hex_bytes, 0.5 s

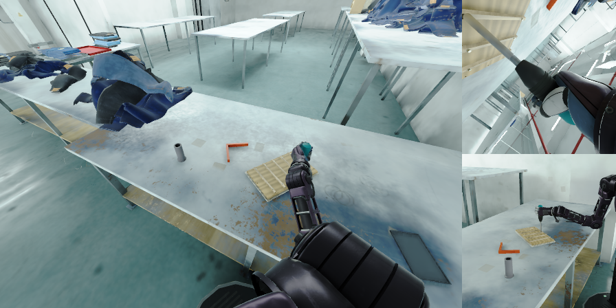R 325 455 474, 88 6 48, -48 6 87, 0, tips 14 38 101, 18 44 103, 4 39 101, -9 40 100, -22 54 92. Base. Head -34 44. Camera 631, 0 70 71, 100 0 0

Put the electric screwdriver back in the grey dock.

86E8139467D7A487EFFFF800800800800800800800800800800800800800800800800800800800800
